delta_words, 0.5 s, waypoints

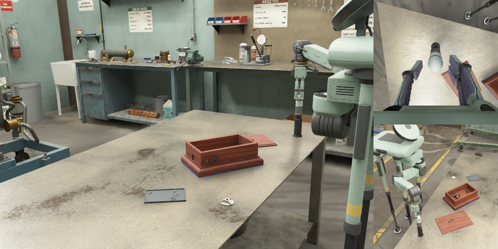R 579 373 1841, 0 100 0, -38 0 -93, 60. Base. Camera 1359, -1 27 96, 100 3 0

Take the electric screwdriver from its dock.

R down 77 tipaway 0
